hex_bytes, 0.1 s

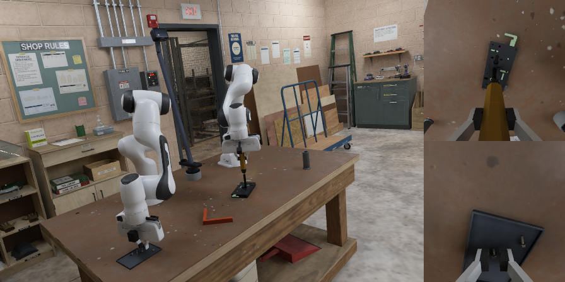R -355 615 1085, 0 100 0, 90 0 -44, 13. L 103 448 1559, 1 100 2, -99 0 17, 28. Camera 643, -3 21 98, 99 13 0

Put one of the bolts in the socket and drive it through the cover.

800800800800800800D64800800800800800800FFA
